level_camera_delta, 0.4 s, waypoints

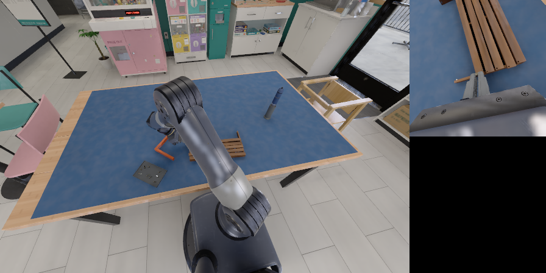R -100 648 451, 56 82 5, 7 2 -100, 6. Base. Camera 687, 0 80 60, 100 0 0

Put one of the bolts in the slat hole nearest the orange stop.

R499504501499500500499 B500500500
